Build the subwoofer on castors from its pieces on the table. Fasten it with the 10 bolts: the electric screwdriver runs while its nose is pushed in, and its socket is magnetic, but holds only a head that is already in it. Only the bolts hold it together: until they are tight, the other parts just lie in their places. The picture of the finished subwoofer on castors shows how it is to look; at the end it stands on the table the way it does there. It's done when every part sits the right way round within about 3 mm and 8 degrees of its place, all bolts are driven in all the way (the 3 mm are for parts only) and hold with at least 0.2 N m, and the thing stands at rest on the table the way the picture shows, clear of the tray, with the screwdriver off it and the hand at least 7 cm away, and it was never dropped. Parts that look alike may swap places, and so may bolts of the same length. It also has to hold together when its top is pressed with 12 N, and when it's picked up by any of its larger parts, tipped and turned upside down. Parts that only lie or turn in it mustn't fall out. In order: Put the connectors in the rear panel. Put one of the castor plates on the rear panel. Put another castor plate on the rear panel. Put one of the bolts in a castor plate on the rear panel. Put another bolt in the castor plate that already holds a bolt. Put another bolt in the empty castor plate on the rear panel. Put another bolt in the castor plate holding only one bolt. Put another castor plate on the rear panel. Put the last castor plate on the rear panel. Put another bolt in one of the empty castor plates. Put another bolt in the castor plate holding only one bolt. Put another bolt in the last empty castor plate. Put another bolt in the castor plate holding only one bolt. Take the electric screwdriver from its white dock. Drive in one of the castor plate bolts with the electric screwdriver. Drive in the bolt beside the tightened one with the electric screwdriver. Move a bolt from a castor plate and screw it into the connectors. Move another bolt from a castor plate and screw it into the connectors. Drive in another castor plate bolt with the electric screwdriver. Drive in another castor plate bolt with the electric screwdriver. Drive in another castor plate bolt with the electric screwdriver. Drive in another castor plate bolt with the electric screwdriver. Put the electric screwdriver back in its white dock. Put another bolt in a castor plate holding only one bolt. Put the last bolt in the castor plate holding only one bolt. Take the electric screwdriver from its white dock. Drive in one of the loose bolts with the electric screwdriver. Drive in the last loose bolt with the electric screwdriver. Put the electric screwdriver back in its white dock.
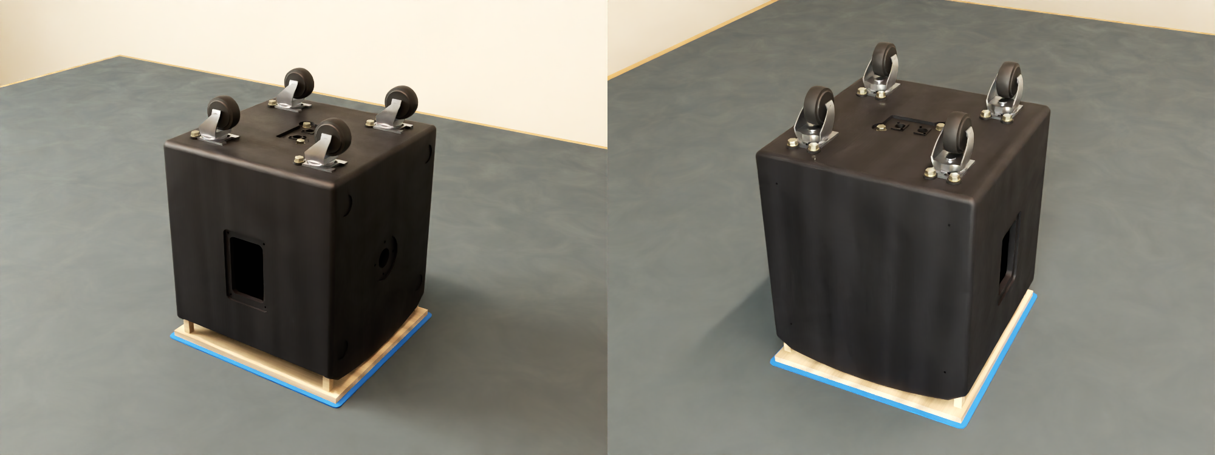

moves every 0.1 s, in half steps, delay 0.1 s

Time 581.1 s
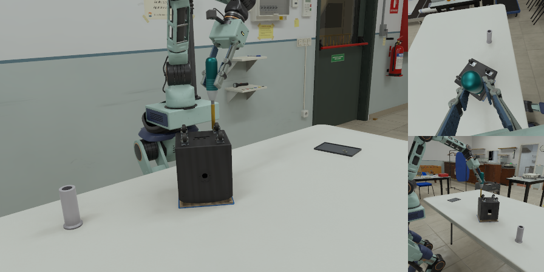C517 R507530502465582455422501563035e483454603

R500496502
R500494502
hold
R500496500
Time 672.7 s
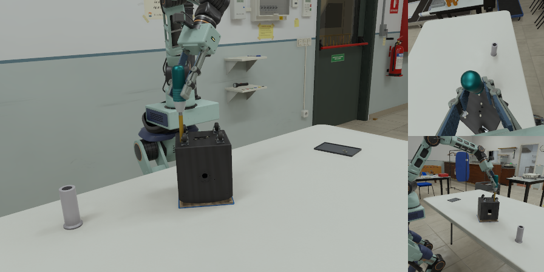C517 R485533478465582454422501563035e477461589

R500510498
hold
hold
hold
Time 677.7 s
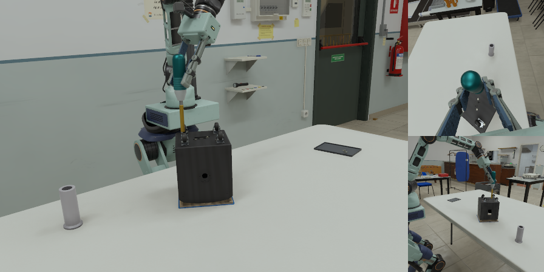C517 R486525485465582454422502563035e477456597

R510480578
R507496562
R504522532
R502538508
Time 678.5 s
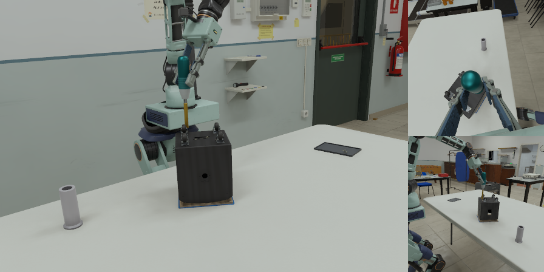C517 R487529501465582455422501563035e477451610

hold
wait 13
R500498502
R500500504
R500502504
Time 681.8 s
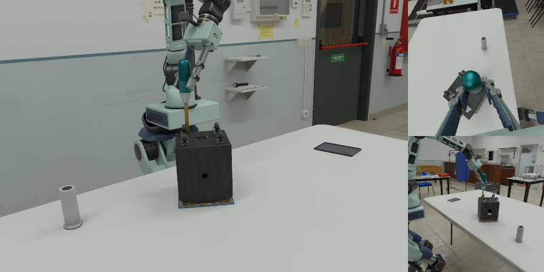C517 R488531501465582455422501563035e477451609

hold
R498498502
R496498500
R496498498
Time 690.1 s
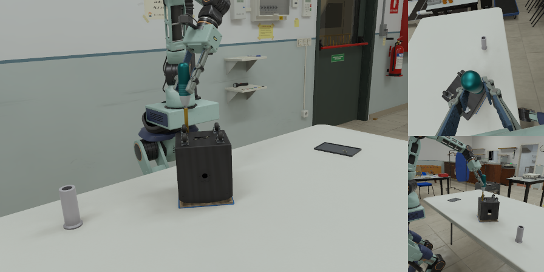C517 R487533501465582455422501563035e477452609

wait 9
R500506500
R500490500
R504474502
R524466503
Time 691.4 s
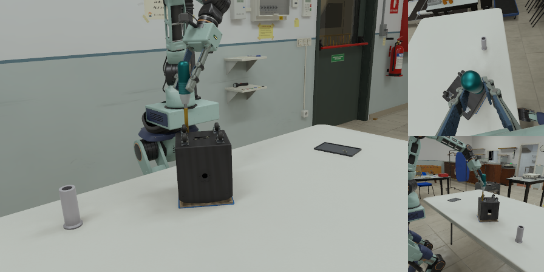C517 R487532501465582455422501563035e477451609

R552462505
R568472506
R571482508
R558496505
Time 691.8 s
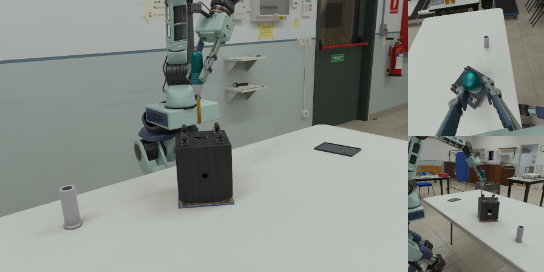C517 R500525503465582455422501563035e480452607

R546510502
R526520497
R508520496
R500514498
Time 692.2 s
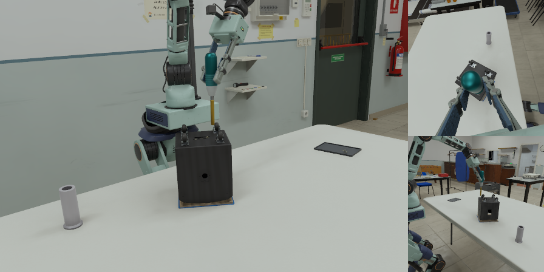C517 R507528502465582455422501563035e482454603

hold
hold
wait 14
R500500500
R500504500
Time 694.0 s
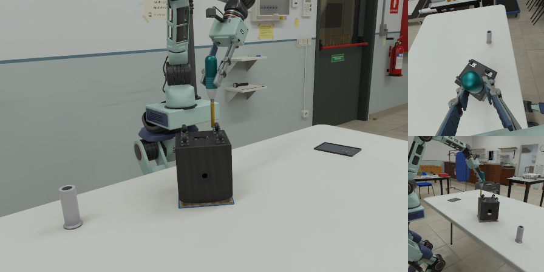C517 R507529502465582455422501563035e482454603

R500506502
R500504504
R500502502
hold
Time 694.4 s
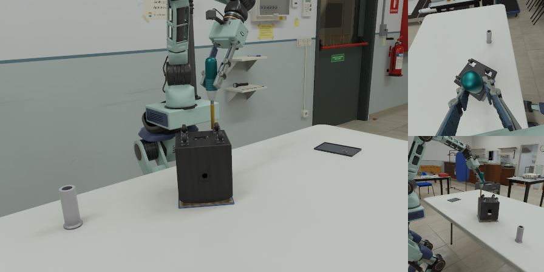C517 R507531502465582455422501563035e482454603

R500500498
hold
R502500500
hold
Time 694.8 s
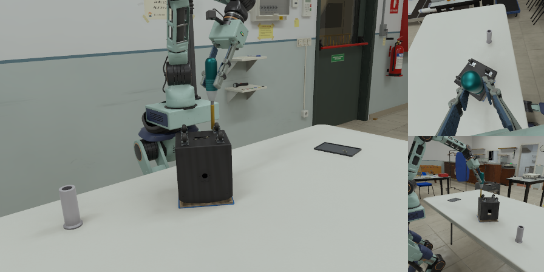C517 R507531502465582455422501563035e482454603

hold
R500500502
hold
hold
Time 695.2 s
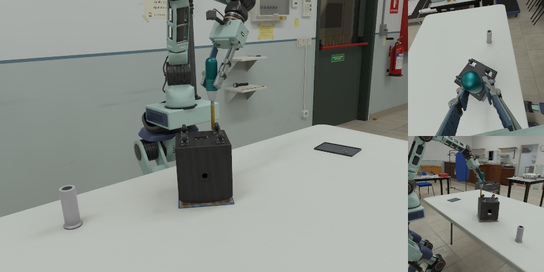C517 R507531502465582455422501563035e482454603

R500502500
hold
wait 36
R502500502
R500498502
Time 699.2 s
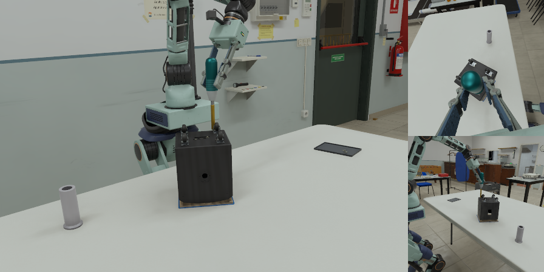C517 R507531502465582455422501563035e482454603

R500498500
R498498498
R498498496
hold
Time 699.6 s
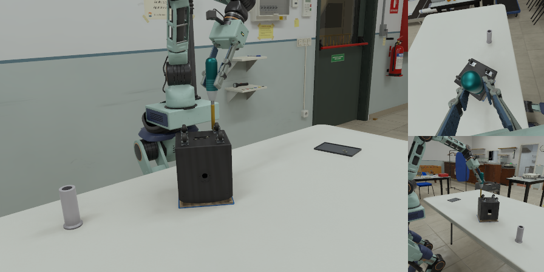C517 R507531502465582455422501563035e482454603

R500498498
R502498498
R504498498
R506498500
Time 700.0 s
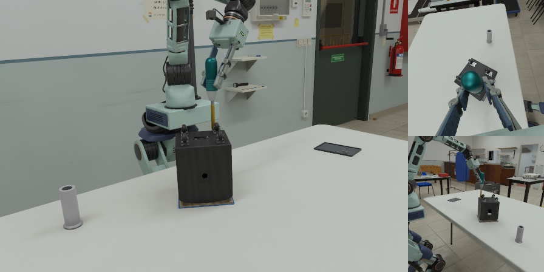C517 R507531502465582455422501563035e482454602

hold
R504498502
hold
R500500502
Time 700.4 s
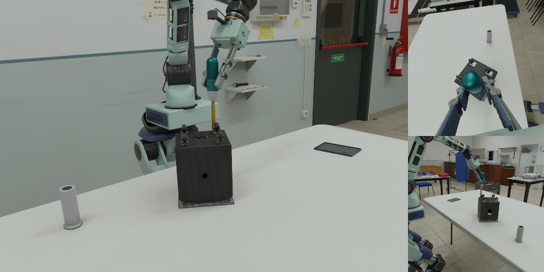C517 R508531502464582455422500563035e483455602

R498500502
hold
R498500498
hold
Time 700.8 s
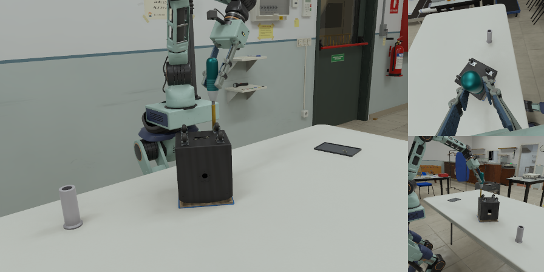C517 R508531502465582455422501563035e483454602

hold
hold
hold
R500502500
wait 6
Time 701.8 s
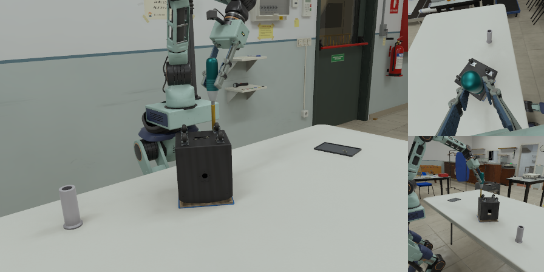C517 R507531502465582455422501563035e483454602

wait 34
R498502500
hold
hold
hold
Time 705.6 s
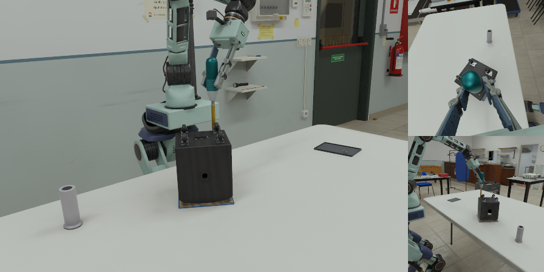C517 R507531502465582455422501563035e482454603

hold
hold
R500502498
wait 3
R500502500
R502502500
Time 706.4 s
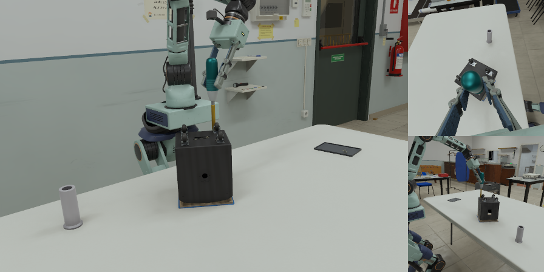C517 R507531502465582455422501563035e482454602

hold
R500502500
hold
hold
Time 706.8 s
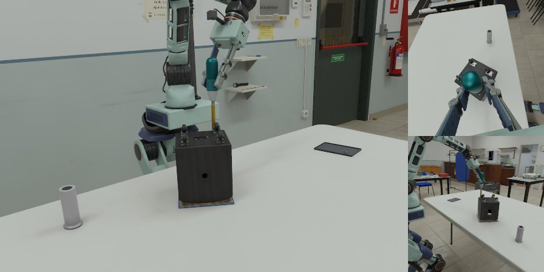C517 R507531502465582455422501563035e483454602

R500504500
hold
hold
hold
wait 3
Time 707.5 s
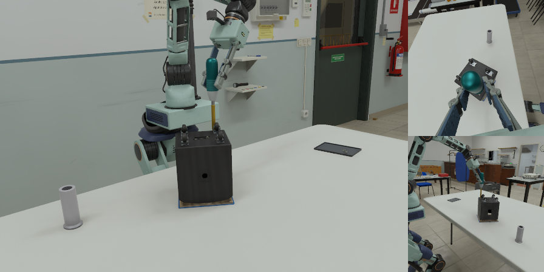C517 R507531502465582455422501563035e483454602

hold
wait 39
R500500500
R500496500
R498496500
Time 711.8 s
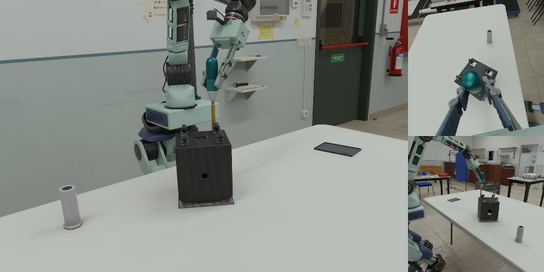C517 R507531502465582455422501563035e482454603

R498498498
hold
hold
hold
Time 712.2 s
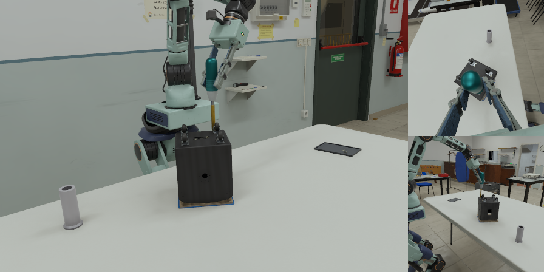C517 R507531502465582455422501563035e482454602

R502498500
hold
hold
hold
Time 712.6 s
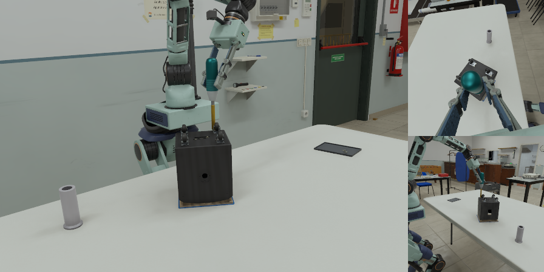C517 R507531502465582455422501563035e483454602

R498498502
hold
R498498500
hold
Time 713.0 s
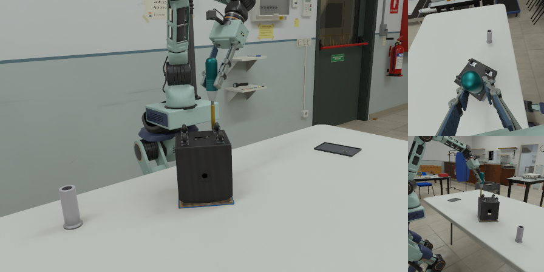C517 R507531502465582455422501563035e482454603

R500500500
hold
hold
R500500500
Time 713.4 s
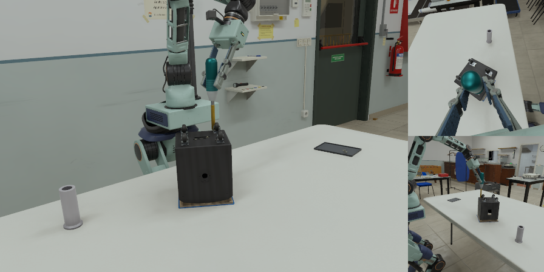C517 R507531502465582455422501563035e482454602

R500502500
hold
hold
hold
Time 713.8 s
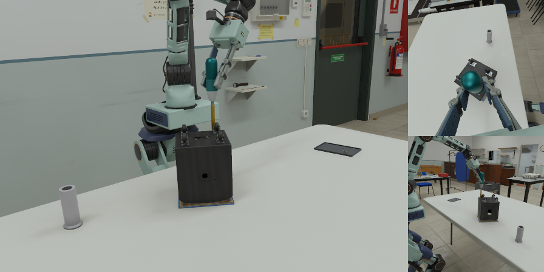C517 R507531502465582455422501563035e482454602

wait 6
R500500500
R500496500
hold
R500496498
R500498498
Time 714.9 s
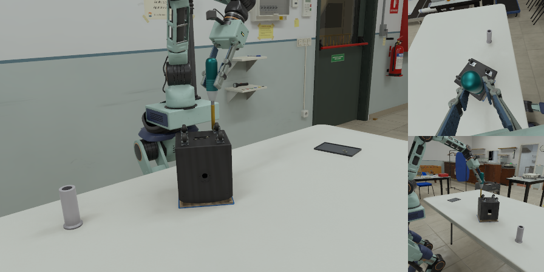C517 R507531502465582455422501563035e482454602

R500498500
R498498502
R500498502
hold
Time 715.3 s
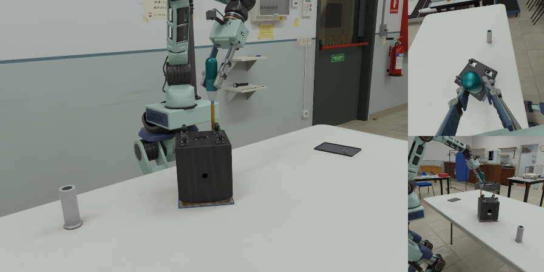C517 R507531502465582455422501563035e482454602

hold
hold
hold
hold
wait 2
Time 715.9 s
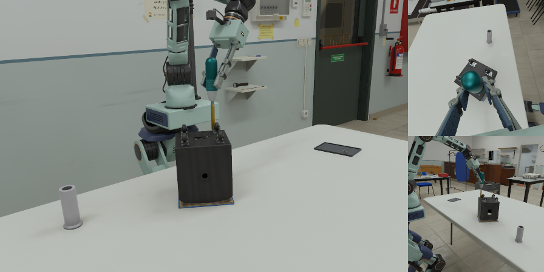C517 R507531502465582455422501563035e482454602

hold
hold
R500500500
hold
R500502502
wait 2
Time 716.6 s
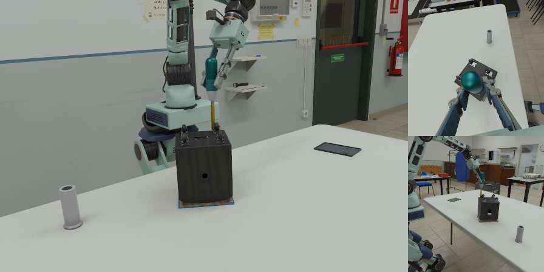C517 R507531502465582455422501563035e482454603

hold
hold
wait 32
R502500500
R502498500
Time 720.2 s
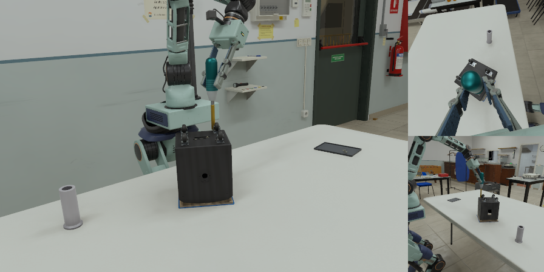C517 R507531502465582455422501563035e482454603

hold
R500500500
R500502500
hold
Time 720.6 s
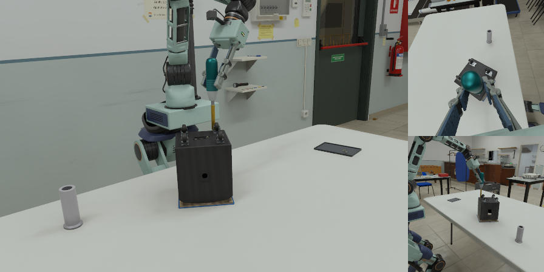C517 R507531502465582455422501563035e482454602

R500504500
R500506500
R500508500
R500508500
R500508498
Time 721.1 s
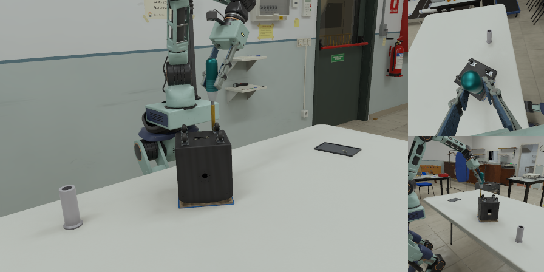C517 R507531502465582455422501563035e483454602

hold
hold
hold
hold
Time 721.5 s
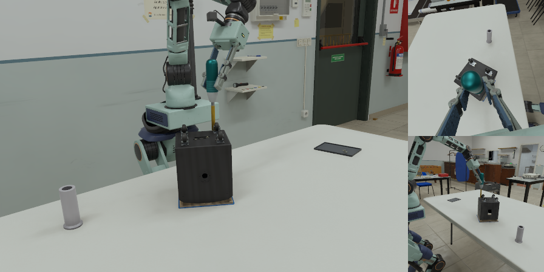C517 R507532502465582455422501563035e483454602

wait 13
R500506500
R500508500
R500510500
hold
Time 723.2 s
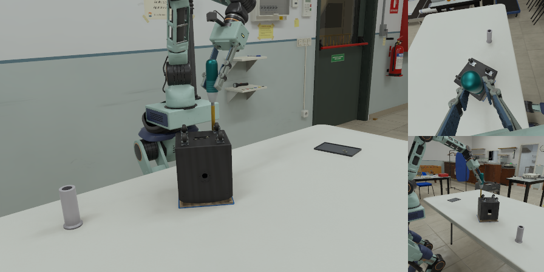C517 R507532502465582455422501563035e483454602

hold
hold
R500510498
hold
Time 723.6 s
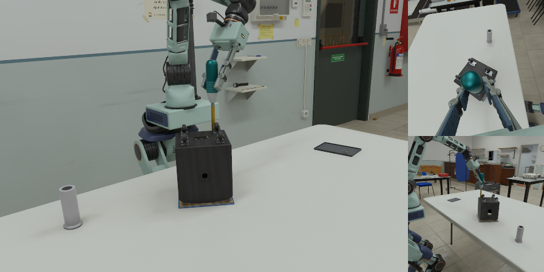C517 R507532502465582455422501563035e483454602

hold
hold
R498508500
hold
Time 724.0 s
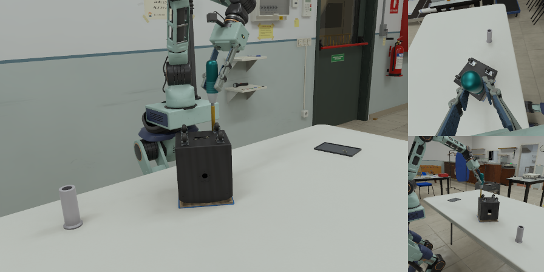C517 R507532502465582455422501563035e483454602

hold
R500510498
hold
R500510498
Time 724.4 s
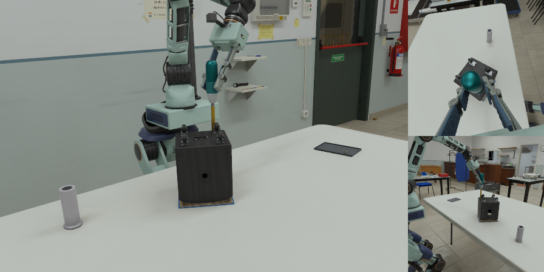C517 R507533502465582455422501563035e483454602

hold
hold
R498510498
hold
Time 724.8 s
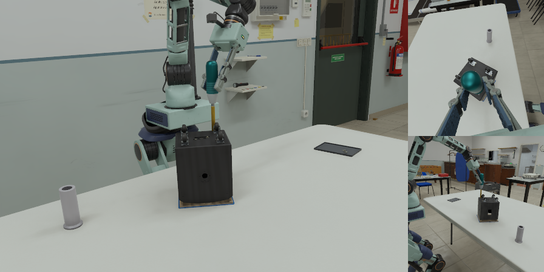C517 R507533502465582455422501563035e483454602

hold
hold
hold
hold
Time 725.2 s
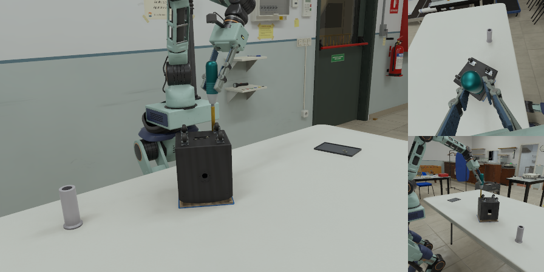C517 R507533502465582455422501563035e482454602

hold
hold
hold
hold
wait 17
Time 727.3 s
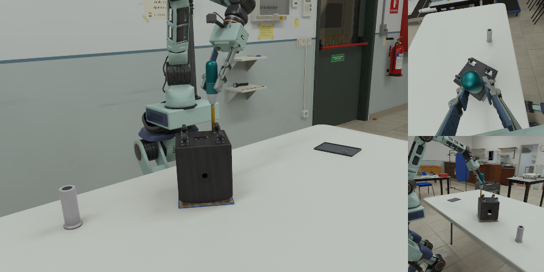C517 R507533502465582455422501563035e482454602

hold
hold
hold
hold
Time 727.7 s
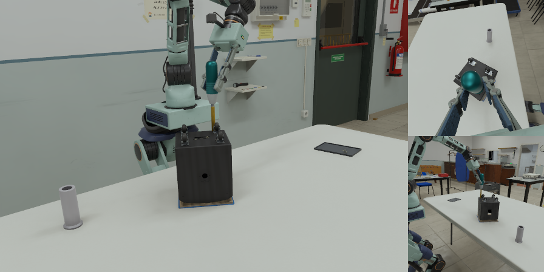C517 R507533502465582455422501563035e482454602

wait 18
R500494500
R498478500
R498454502
R492426502
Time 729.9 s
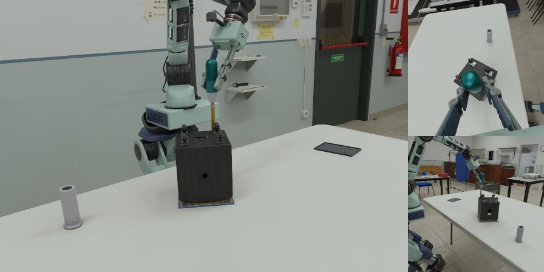C517 R507532502465582455422501563035e482454603

R465436486
R432462463
R411482453
R407486453
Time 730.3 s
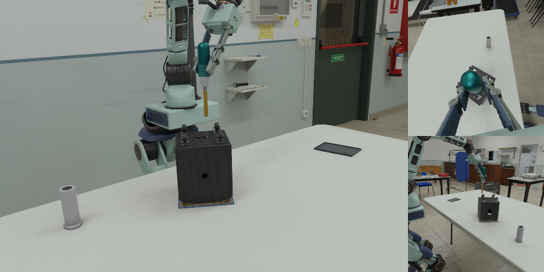C517 R500520499465582455422501563035e480453604

R409490453
R409494453
R409496449
R411498447
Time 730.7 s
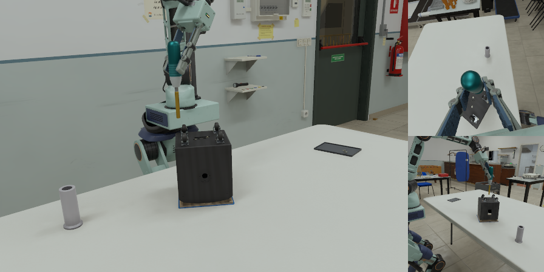C517 R480518488465582455422501563035e475454601

R413502446
R413506450
R411510453
R414512454
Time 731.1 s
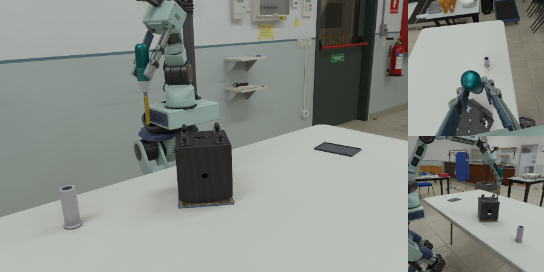C517 R458519475465583456422501563035e468459591

R413514452
R411518453
R413522452
R413522450
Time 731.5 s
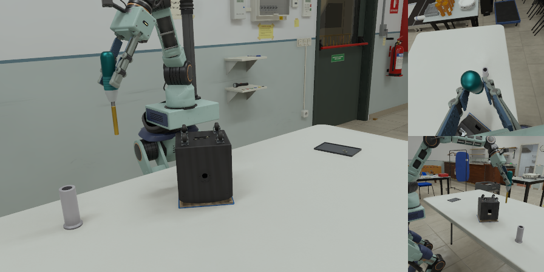C517 R441522465465583456422501563035e462465584

R413522452
R412526454
R422538458
R436554463
